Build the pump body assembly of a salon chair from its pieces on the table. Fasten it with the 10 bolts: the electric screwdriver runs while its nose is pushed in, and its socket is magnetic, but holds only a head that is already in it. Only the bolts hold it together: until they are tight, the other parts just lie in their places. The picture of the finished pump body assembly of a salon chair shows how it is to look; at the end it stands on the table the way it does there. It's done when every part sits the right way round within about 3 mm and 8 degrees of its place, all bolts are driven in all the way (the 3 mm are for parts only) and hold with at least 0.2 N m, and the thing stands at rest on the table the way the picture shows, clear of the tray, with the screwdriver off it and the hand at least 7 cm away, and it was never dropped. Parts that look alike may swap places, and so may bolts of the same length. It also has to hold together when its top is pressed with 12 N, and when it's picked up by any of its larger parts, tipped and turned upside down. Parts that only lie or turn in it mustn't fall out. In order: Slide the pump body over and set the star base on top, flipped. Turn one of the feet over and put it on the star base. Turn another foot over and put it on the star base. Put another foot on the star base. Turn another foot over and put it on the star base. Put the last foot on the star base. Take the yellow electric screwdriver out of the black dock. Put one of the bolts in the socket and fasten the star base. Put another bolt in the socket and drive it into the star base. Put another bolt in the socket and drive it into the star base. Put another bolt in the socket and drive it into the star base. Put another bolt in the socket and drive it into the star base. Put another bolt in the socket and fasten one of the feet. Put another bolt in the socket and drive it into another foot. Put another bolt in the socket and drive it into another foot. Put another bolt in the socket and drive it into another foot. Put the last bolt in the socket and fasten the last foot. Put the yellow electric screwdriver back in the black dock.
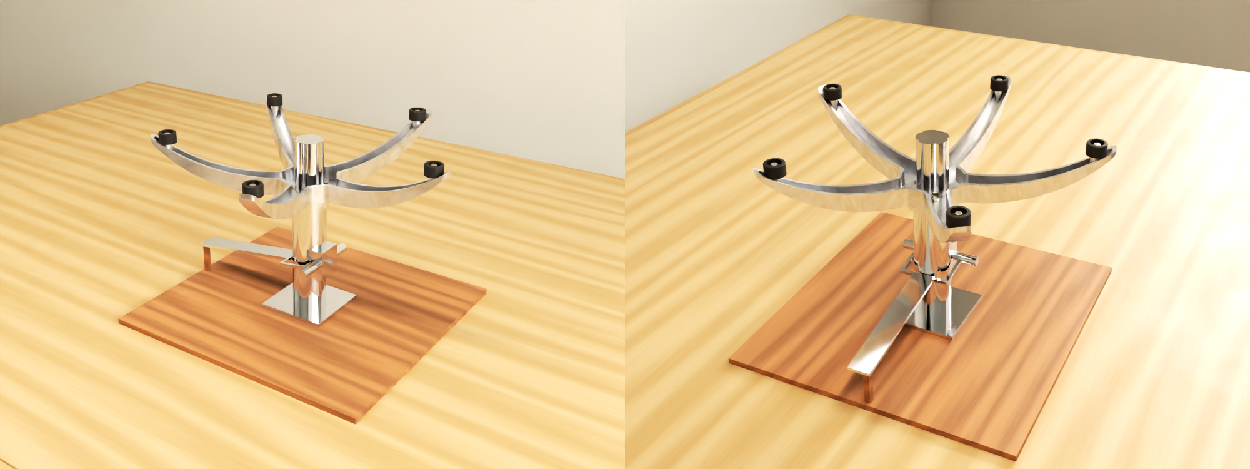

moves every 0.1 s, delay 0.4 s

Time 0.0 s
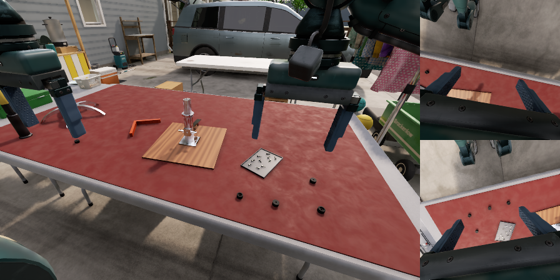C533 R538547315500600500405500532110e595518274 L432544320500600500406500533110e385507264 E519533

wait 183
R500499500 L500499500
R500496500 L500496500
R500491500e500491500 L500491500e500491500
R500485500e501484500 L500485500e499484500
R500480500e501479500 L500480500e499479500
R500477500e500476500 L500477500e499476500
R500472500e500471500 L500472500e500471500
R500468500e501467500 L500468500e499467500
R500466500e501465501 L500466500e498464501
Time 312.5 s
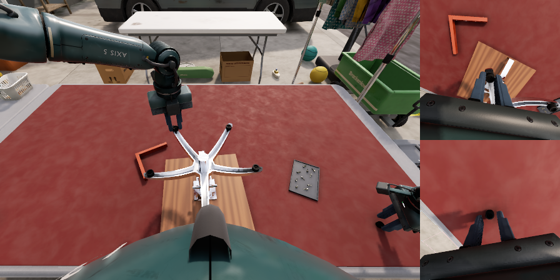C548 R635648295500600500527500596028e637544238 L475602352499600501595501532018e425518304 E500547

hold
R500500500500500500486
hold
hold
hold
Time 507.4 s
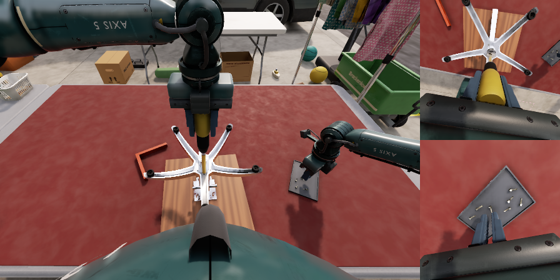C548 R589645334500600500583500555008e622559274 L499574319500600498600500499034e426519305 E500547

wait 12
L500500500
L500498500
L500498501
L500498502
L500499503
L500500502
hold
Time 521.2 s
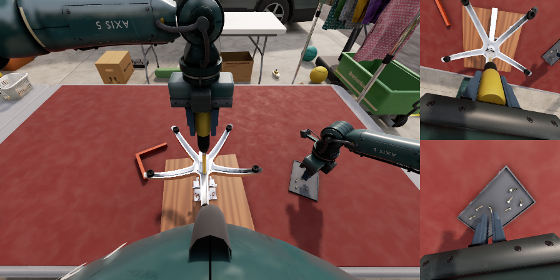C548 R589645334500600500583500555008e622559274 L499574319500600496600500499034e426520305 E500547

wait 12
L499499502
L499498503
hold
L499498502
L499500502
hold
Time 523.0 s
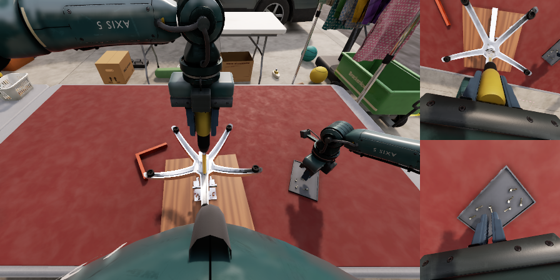C548 R589645334500600500583500555008e622559274 L499574320500600496600500499034e426520305 E500547

hold
L500500502
L500501502
L500501501
L499501501
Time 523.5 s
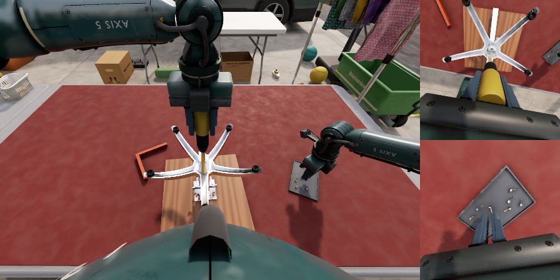C548 R589645334500600500583500555008e622559274 L498574320500600496600500499034e426520305 E500547

L500501502
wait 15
L500500502
L500498502
hold
L501498501
L501499501
L502500501
L501501502
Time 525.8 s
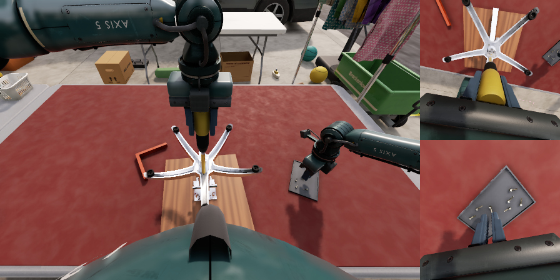C548 R589645334500600500583500555008e622559274 L498574320500600496600500499034e426520305 E500547

hold
hold
L500500501
hold
L500501501
L501501502
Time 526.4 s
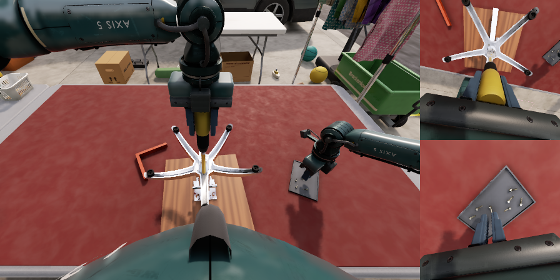C548 R589645334500600500583500555008e622559274 L499574320499600496600501499034e426520305 E500547

L502501502
hold
hold
hold
hold
hold
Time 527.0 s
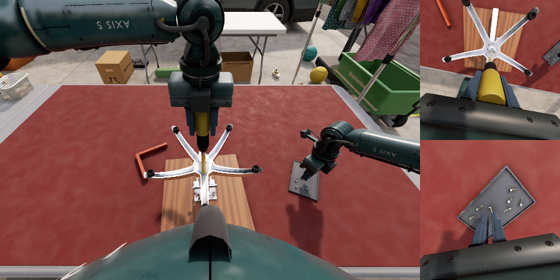C548 R589645334500600500583500555008e622559274 L499574320499600496600501499034e426520305 E500547

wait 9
L501499502
L501498501
L500498499
L500498498
L500500498
hold
L500501500
L499500501
L499500499
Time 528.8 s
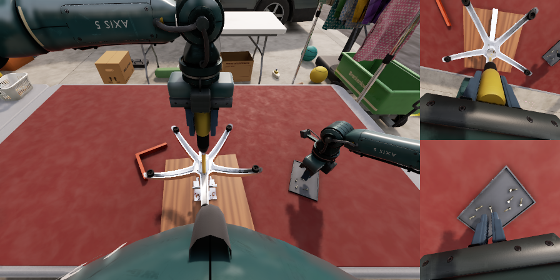C548 R589645334500600500583500555008e622559274 L499574319500600497600500499034e426520305 E500547

hold
hold
L500500501
L501500501
hold
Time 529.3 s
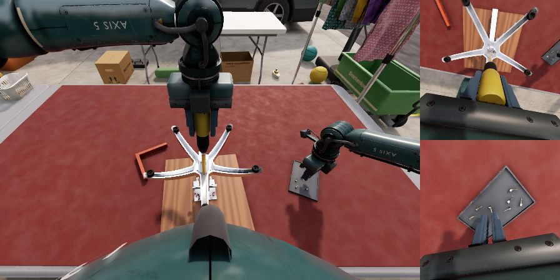C548 R589645334500600500583500555008e622559274 L498574319500600497600500499034e425520305 E500547

L501501500
hold
hold
hold
hold
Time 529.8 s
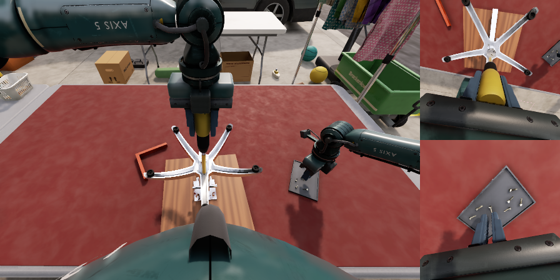C548 R589645334500600500583500555008e622559274 L499574319500600497600500499034e426520305 E500547

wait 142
L500500500
hold
L500498500
L500496500501500500500
L500495499
L500497499502500500500
L500498499
hold
hold
hold
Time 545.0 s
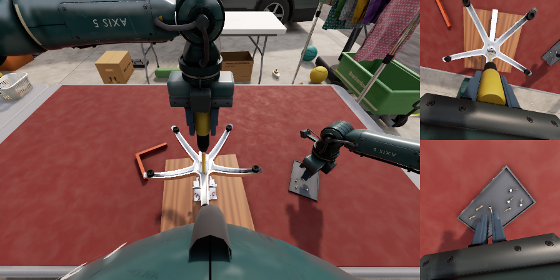C548 R589645334500600500583500555008e622559274 L499573319500600498600500499034e426519305 E500547

hold
hold
hold
hold
hold
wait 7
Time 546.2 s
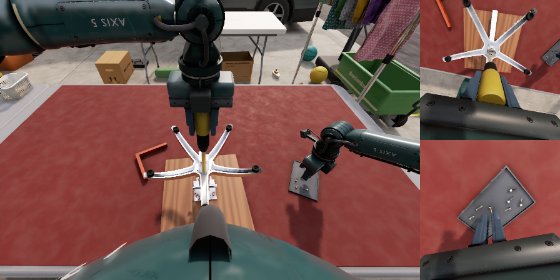C548 R589645334500600500583500555008e622559274 L499573319500600499600500499034e426519305 E500547

hold
hold
hold
hold
hold
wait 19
